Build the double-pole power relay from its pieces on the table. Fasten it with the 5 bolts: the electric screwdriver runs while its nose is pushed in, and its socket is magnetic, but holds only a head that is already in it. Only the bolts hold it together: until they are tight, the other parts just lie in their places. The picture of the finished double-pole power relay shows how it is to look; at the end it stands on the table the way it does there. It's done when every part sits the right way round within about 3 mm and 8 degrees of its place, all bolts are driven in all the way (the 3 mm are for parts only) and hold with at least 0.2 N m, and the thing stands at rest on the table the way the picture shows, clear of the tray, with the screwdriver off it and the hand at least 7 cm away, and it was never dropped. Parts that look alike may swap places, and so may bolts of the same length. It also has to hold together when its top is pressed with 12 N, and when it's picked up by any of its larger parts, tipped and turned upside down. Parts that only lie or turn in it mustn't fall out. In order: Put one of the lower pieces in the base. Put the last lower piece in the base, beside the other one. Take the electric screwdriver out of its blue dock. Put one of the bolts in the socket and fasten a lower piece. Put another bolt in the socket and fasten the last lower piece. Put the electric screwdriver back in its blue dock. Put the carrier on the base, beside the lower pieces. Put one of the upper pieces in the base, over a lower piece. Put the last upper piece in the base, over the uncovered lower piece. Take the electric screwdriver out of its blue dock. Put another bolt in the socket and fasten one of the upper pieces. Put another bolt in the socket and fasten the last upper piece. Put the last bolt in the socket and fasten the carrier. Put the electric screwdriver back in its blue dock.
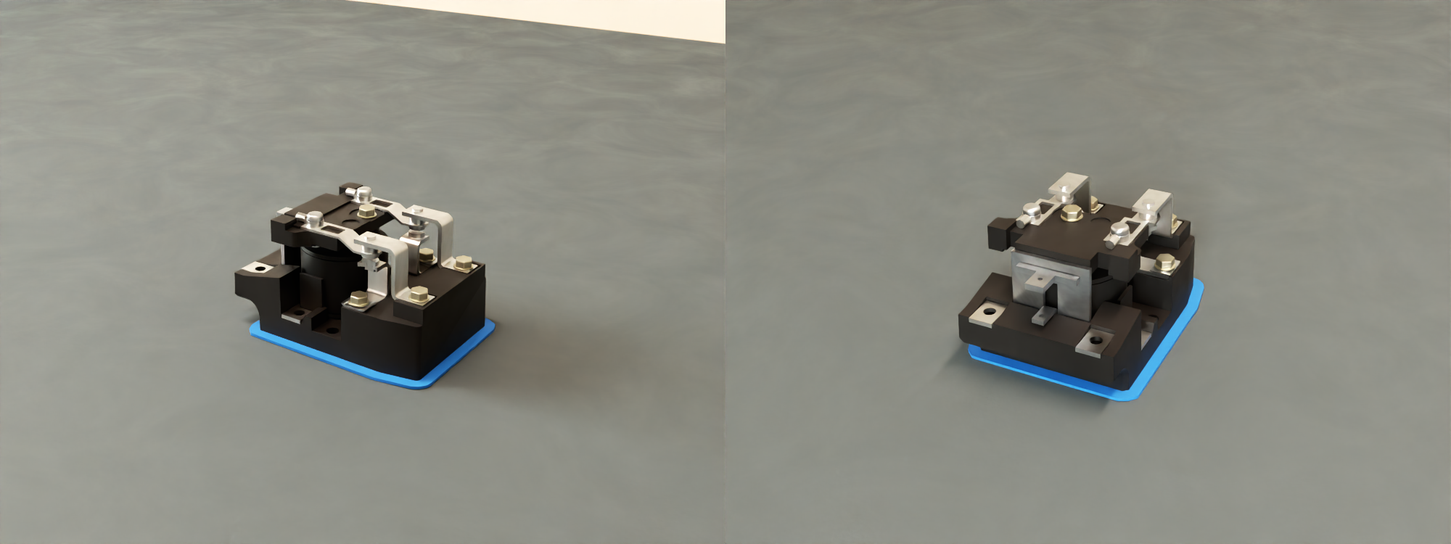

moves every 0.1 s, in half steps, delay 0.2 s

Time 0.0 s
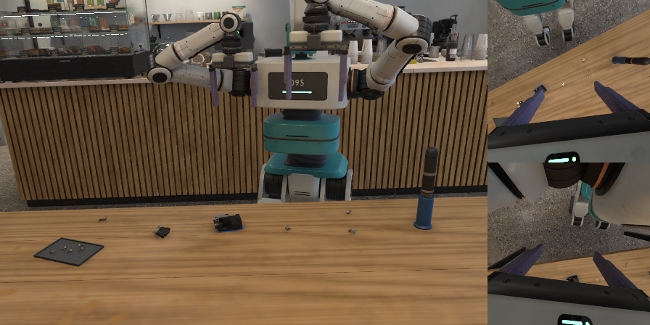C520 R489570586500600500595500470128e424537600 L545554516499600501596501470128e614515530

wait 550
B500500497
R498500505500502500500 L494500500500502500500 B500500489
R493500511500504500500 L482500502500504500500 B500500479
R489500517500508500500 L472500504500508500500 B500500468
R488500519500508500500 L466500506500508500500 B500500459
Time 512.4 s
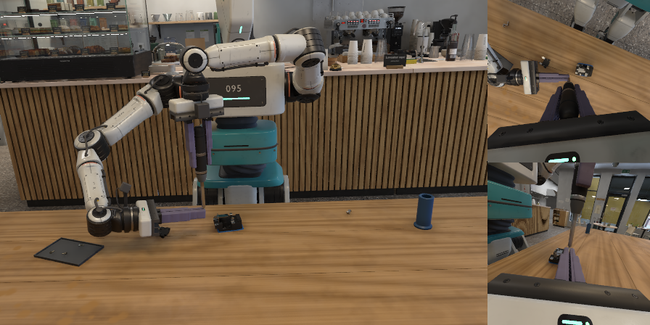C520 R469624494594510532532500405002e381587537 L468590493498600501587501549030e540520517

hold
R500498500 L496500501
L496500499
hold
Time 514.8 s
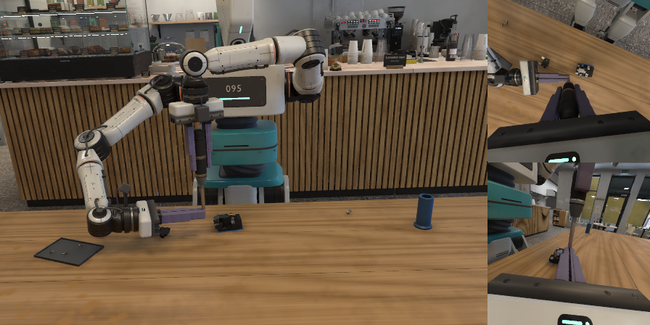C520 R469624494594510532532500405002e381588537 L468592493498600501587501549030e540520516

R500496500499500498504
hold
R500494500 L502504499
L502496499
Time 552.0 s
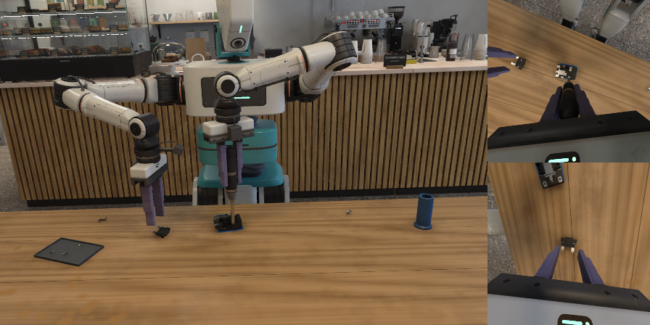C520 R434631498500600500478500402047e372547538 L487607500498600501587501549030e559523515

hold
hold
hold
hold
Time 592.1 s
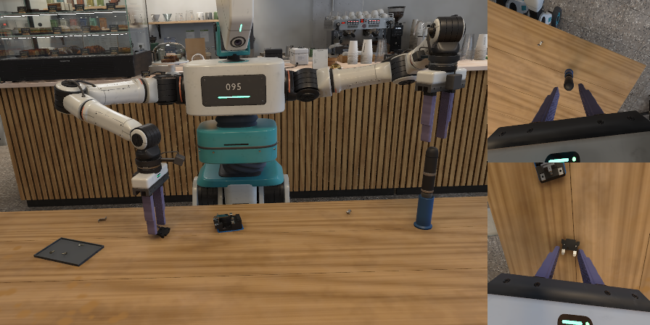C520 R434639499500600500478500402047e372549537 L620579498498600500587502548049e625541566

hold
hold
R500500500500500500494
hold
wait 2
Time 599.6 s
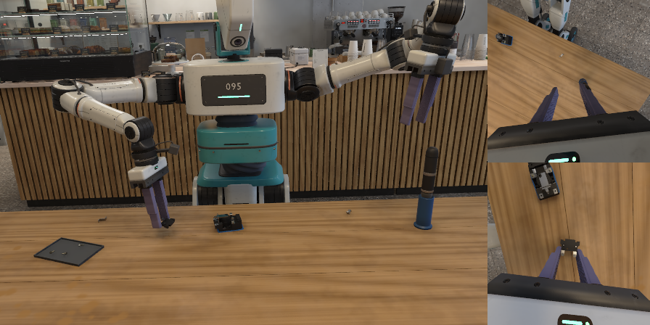C520 R439633496516598491471496404038e368549542 L603566496481598511581509557054e620529559

R541486485483514457500 L397466485523484528500e466474457
R541484483485514457500 L396476488523484528500
R541480485485512457500 L397484490523482528500
R540482486485512457500 L397496490523484530500e483508470
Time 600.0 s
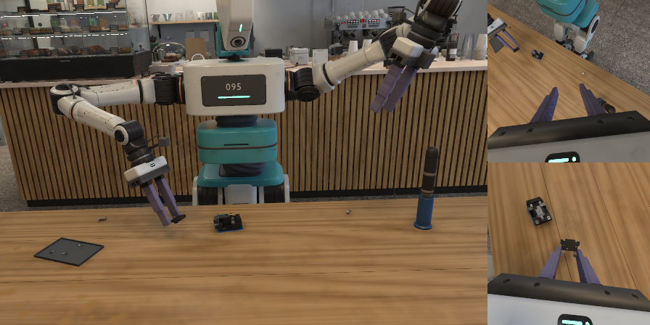C520 R448630492543587475459494409038e361554553 L580557493460589523571514569054e611520550

R538482487487512456500 L396504488523484530500
R540480486488510455500 L395510486525484529500
R540478486488508455500 L397514485525484527500e490520472
R531480487491506463500 L413516488521488522500
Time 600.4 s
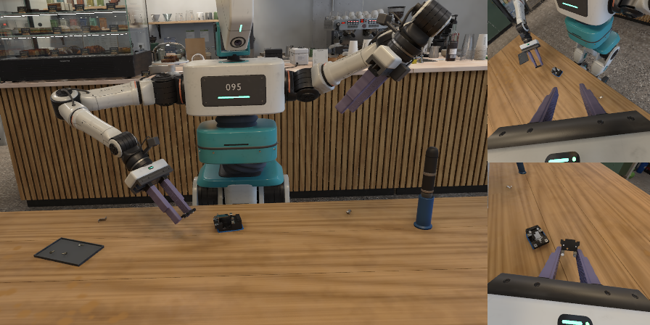C520 R457625489566565461449500414038e357558561 L557556491440573532559514580054e607521543

R522484490492506471500 L435514491517492517500
R521488495494504477500 L446514491515496514500
R521490493494504477500 L449516493515496514500
R521490493494502477500 L447518493514496514500e489514481
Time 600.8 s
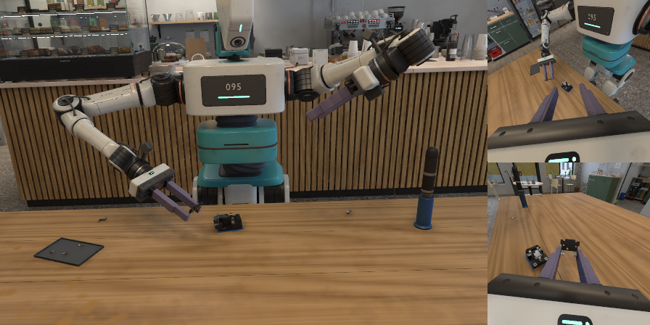C520 R463621487578543454446508416038e357564563 L539560488427557537551509586054e604525537

R519488493493502475500e513568525 L449520495515496512500
R519486493495502474500 L449520493515496512500
R521484493494502472500 L442524491515494514500
R524482489492504467500 L430534489521494516500
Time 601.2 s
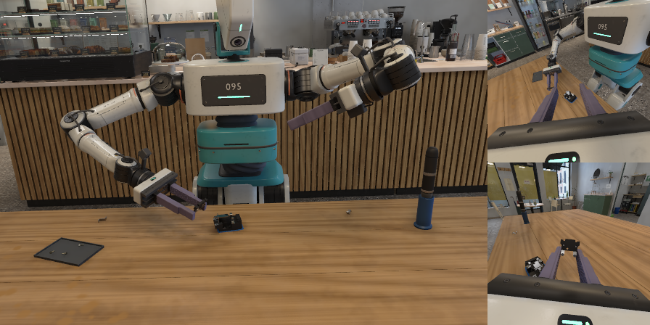C520 R467619485583526451447515417038e359578568 L527564487421546542548503588054e601529531

R523480488492504465500 L421546487526494519500
R518484490493502468500 L419550486526494520500e462552458
R515488495495500474500 L421552487524494519500
R511490496498500482500 L425558486523496517500
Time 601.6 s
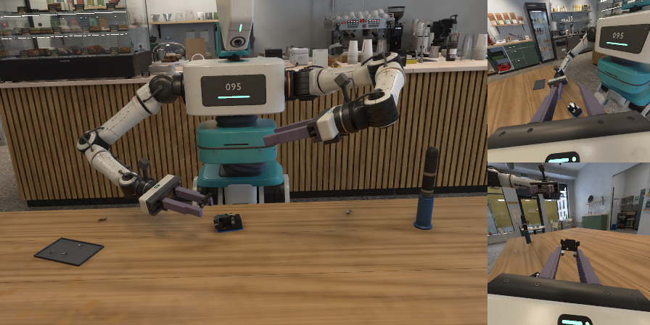C520 R472615483586503449450523417038e367597575 L511572484415527545545493589054e596537524

R507494495499500490500 L431564486523496517500
R504500499499500496500 L433568485521496518500
L434570487521496516500e434576475
L437570488520496514500
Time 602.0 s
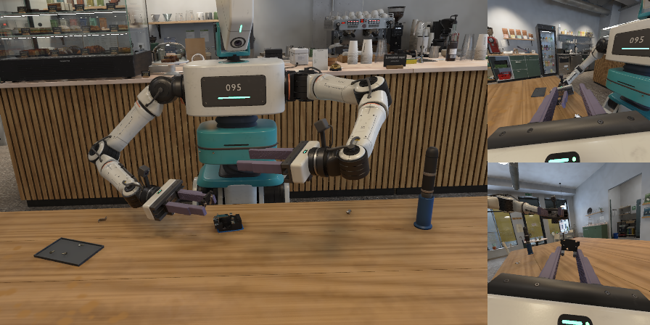C520 R474613482586491449453527416038e374607577 L495585481411507546544483588054e585552515

L444568490517498513500
R500498500 L452560491515498512500
L462550494512498509500
L473536497508498506500
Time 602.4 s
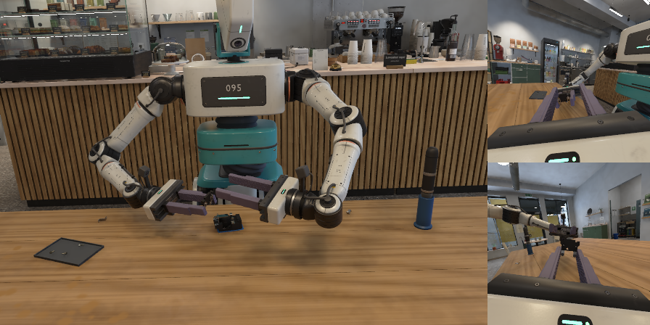C520 R474613482586491449453527416038e374607578 L482601479411490545546475586054e568571511

L485522499505500502500e448530510
L494510500
hold
hold
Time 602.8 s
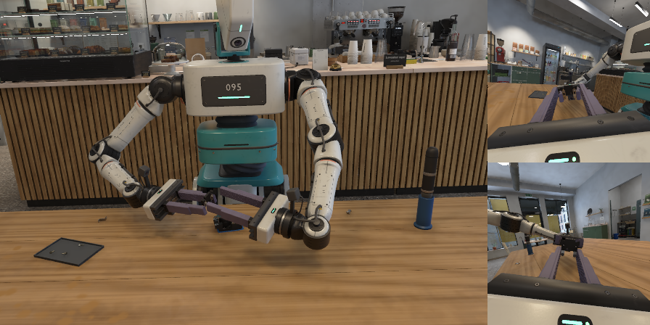C520 R474613482586491449453527416038e374607578 L477607479411484544546472584054e553582513

hold
hold
hold
hold
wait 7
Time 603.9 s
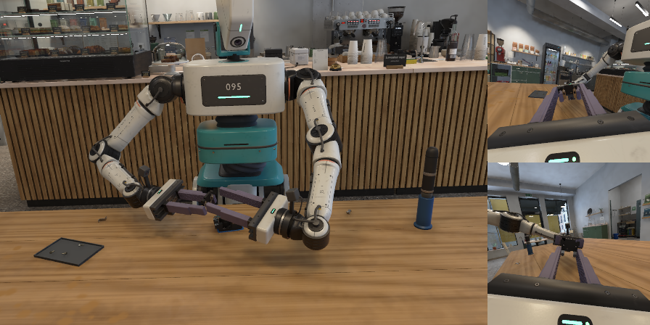C520 R474613482586491449453527416038e375607578 L477608478411485543546472584054e552583513

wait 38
L498500501501500502500
L494498502499500504500
L489496504499500504500
L486496507499500504500
L484496508499500504500
L486496507
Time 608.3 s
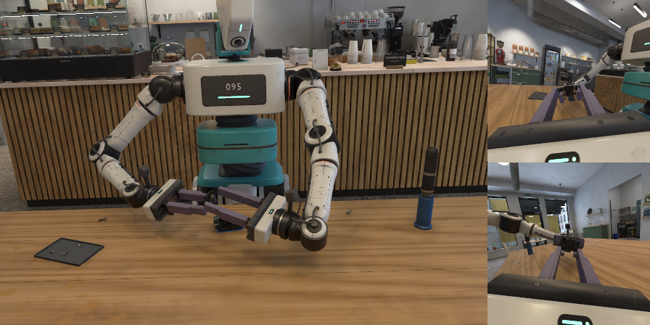C520 R474613482586491449453527416038e375607578 L475607479412483543547473584054e551583513

L487498507
hold
hold
hold
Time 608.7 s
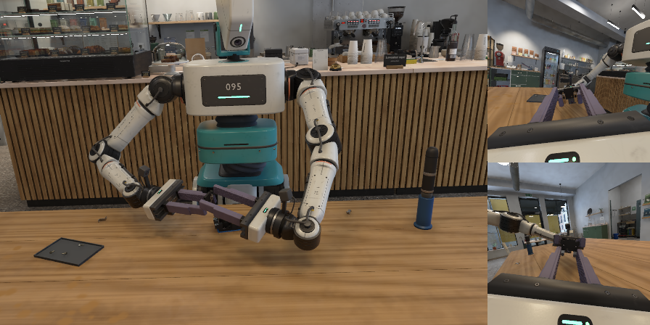C520 R474613482586491449453527416038e375607578 L472606481412481544547475584054e552583513

hold
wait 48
L499498503
L497498503499498498460
L498498501499498498460
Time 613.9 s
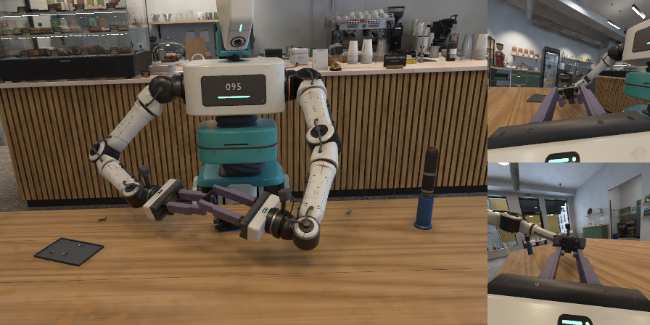C520 R474613482586491449453527416038e375607578 L472606481412481544547475584054e552583513

L500500500500500500460
hold
L500500500500500500490
L500500500500500500490
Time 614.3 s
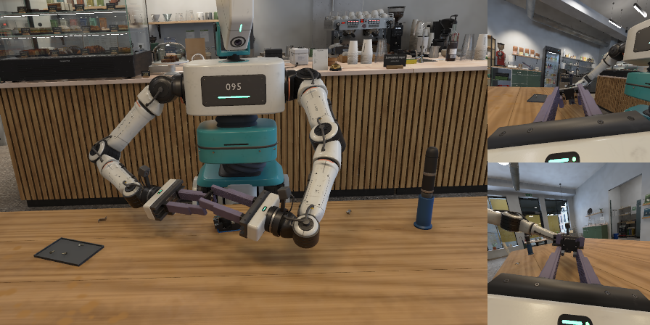C520 R474613482586491449453527416038e375607578 L471606481412482543546475585045e555582513

L500500500500500500490
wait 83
R500500500500500500514
R500500500500500500509
hold
hold
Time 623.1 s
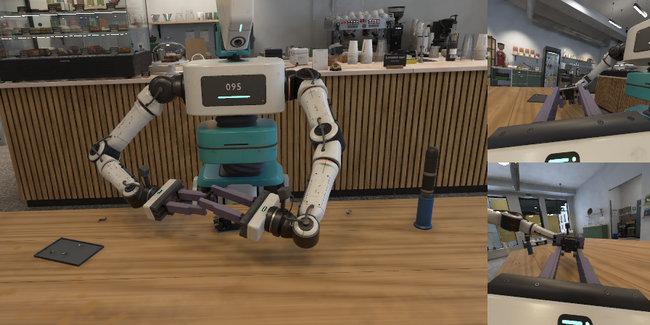C520 R474613482586491449453527416038e375607578 L471606481411482543546475585045e555582513

hold
hold
hold
R493500505 L504502499499500498500
R482500510500500500494 L508504499498500494500
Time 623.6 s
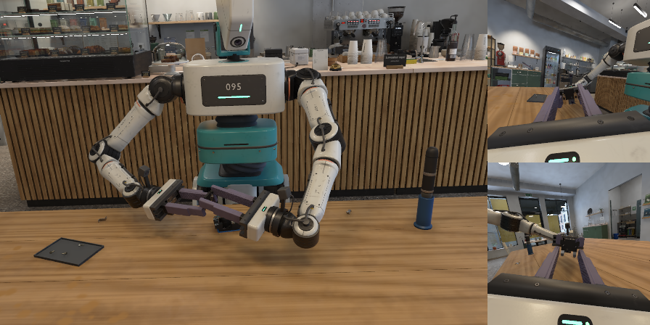C520 R474613482586491449453527416047e375607578 L471606481412482543546474585045e555582513

R471500521503500501500 L508506504497500484500
R463498532505500502494 L502510512493502475500
R459492546512500509500 L498514518492502465500
R459490557520500514494 L499518522489500457500
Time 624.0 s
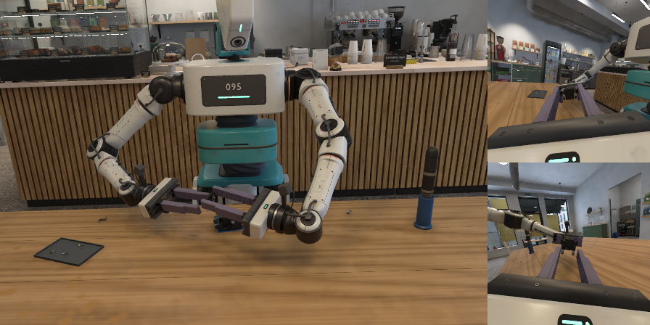C520 R469613485586493449453528416034e372605581 L473607481410490543544472585045e559579512

R461490558522500515500 L501518521490498459500e540416494
R466492552520500514494 L502514518492498465500
R465494546520502514500 L502512516491500469500
R470496536517502511494 L503510514493500475500
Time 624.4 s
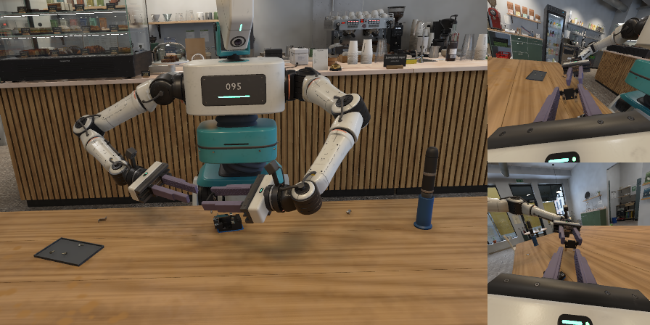C520 R460611497585509449449534421022e360587589 L472611486412520542535467588045e569562510

R480498522509502507500 L503506508497498484500
R487500511506500504496e490454495 L501504504499500490500
R491500510506500504500 L501502504497500492500
R491500510506500504500e498476507 L499502504497500492500
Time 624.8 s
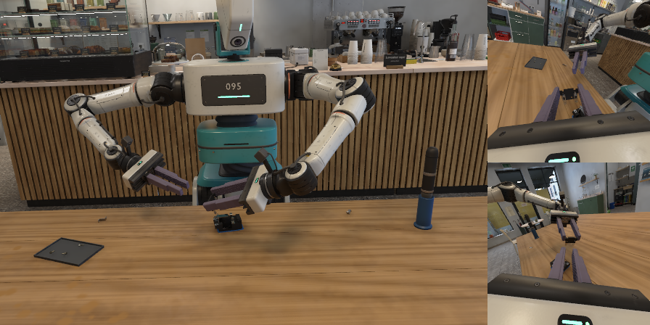C520 R455610504583521449445538426013e354568592 L473613488416536540528465589045e572552510

R489500510506502504500 L501502504497500492500e504492501
R487500511506502504500e498488520 L499504504497500492500
R489500512508500504500e500504525 L501506502500498494500
R489496512508500504500e502510531 L501502504499498492500
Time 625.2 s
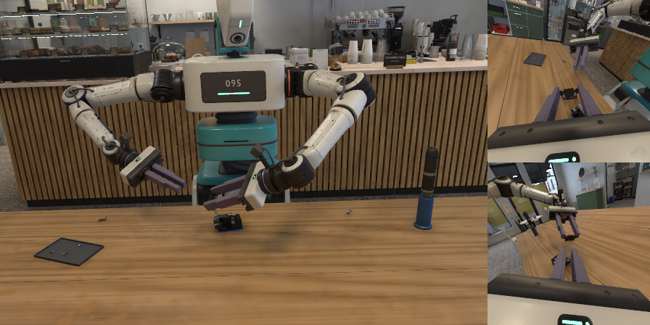C520 R452610506582526449443540428013e353561592 L473613489418541540526465590045e572549511

R487498511506500506500 L501498504497500492500
R487498511506500506500e507514532 L501504504497500492500
R488500508506502504500e508518533 L501504504497500492500
R485502512508502506500e509516533 L502504506497498492500
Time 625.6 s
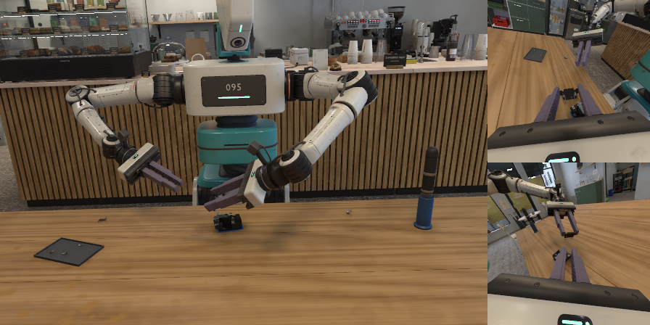C520 R450610509581532451442541430013e354562598 L473614490420546539524465591045e573547511

R473504520515502512500e514518546 L501506508497498484500e499474503
R456510531524506519500e518518557 L502508512493496475500
R444514535530508524500 L503510514491496469500
R431516539535510528500e517516541 L506512517489496464500e477438508
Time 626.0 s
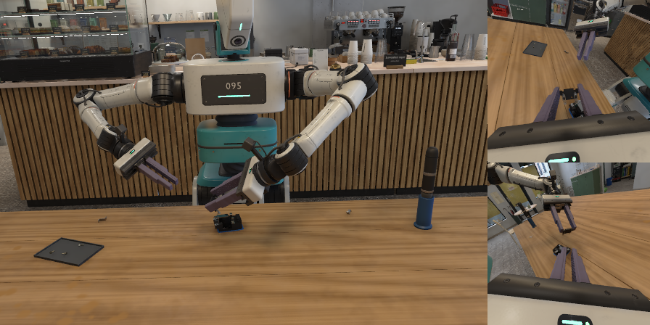C520 R445611513577542453437543435013e356566607 L473615492425555536519465592045e573543511

R416518545542512534500e516524528 L507512519487494456500e468432511
R405524544544516540500e509526507 L508514523485492452500e450424515
R402528541542520540500e499522485 L508514523483490453500e435424519
R402534530540522541500e490512465 L509512520481490454500e424428525
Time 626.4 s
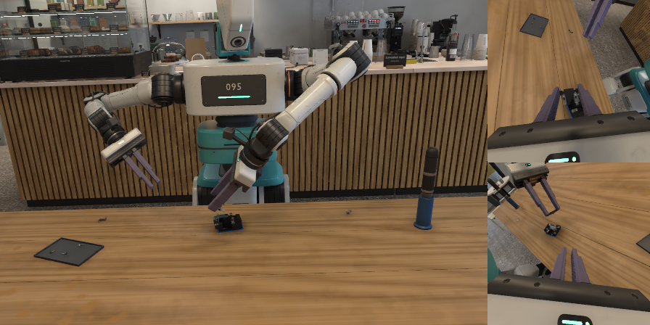C520 R428615522560571463422542454013e360570618 L475618496444578527505471595045e567529513

R402538522541522543500e480502443 L509510520481490454500
R406540510538520542500e475488430 L511514519481488454500
R413540501533518539500e475472424 L511518519482488455500e394454542
R426536494527516535500 L510522516485492465500e420484526
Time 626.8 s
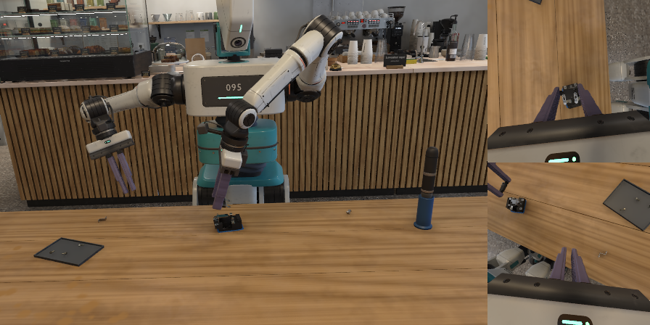C520 R406623528529594480405525480013e359574612 L477621501474596511489486598045e550513519

R443532488521514529500 L507530513489494476500e443504512
R460524489514510521500 L503528508493496486500e468512499
R473516490508506512500 L499524504
R487510494505502507500 L499514503
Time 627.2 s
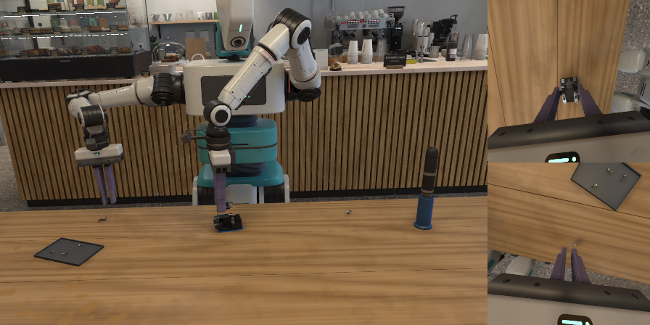C520 R391631526504600497400504495013e354565597 L479627504498600500481500598045e531507526

hold
R500500500 L500500500
hold
hold
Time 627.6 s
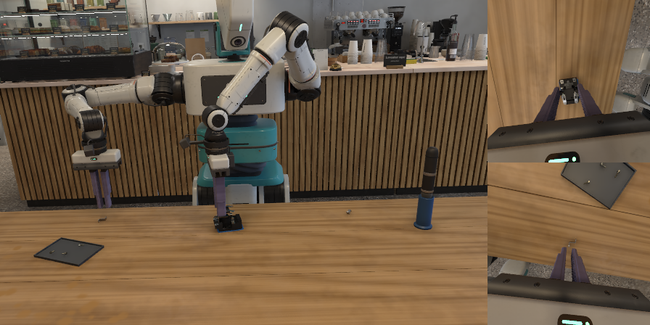C520 R388633525500600501400500496013e353560592 L479629504499600499481501598045e529509525

hold
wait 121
L500508500e504510492
L498514501
L498516501e504516488
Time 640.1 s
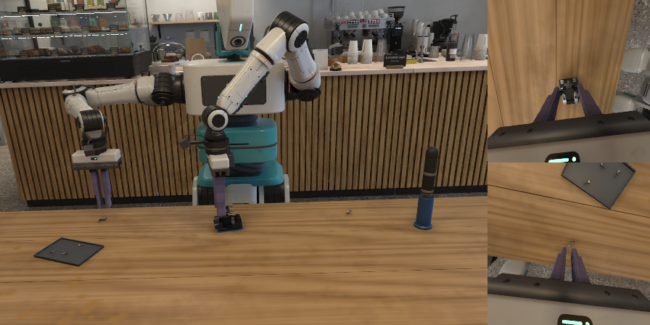C520 R388633525500600500400500496013e353560592 L479629504499600499481501598045e529509525

L500512500
L500508500e509512490
L500506500
Le509510490
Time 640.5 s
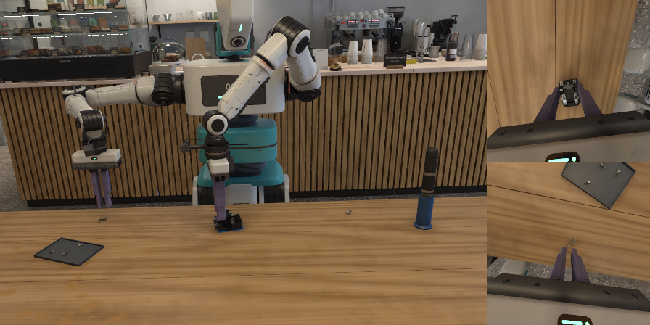C520 R388633525500600500400500496013e353560592 L478632504499600499481501598045e530513523

L500502500
L497502499e508510493
L496502499
L496502499e507510491
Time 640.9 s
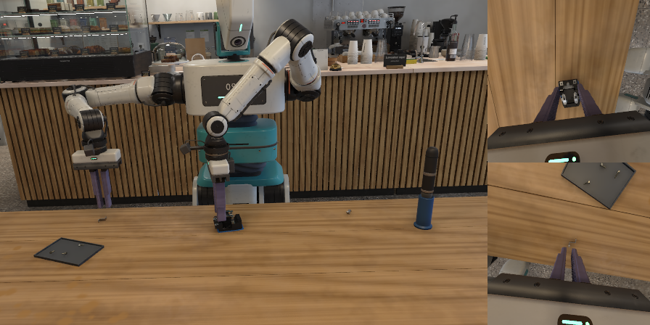C520 R388632525500600500400500496013e353560592 L478633504499600499481501598045e532515521

hold
L497502499
hold
hold
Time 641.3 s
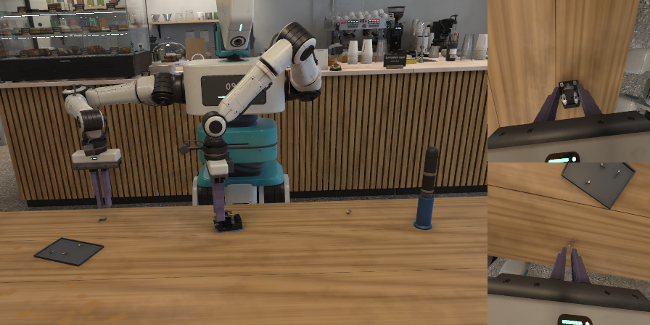C520 R388632525500600500400500496013e353560592 L478633504499600499481501598045e533516519

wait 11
L497502499501500502514
L497502499501500502509
hold
hold
hold
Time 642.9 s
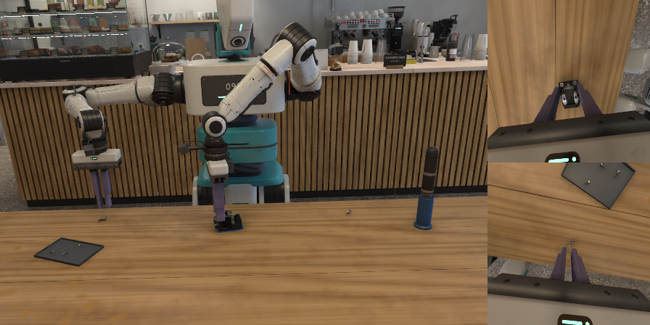C520 R388632525500600500400500496013e353560592 L478633504499600500481500598045e533517519

hold
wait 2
L500498500
L500488500e512500498
L503478501e520500497
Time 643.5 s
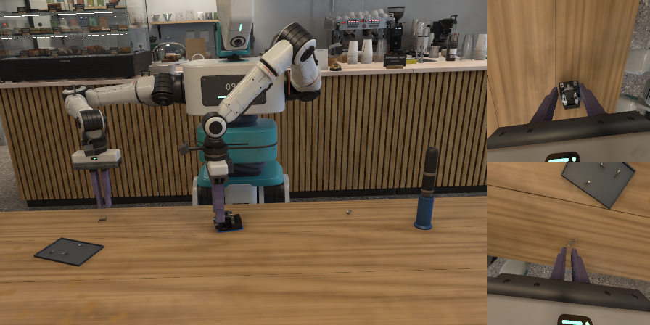C520 R388633525500600500400500496013e353560592 L477633504498600499481500598054e533517519

L503474501e522498496
L500474500
L500484500
hold
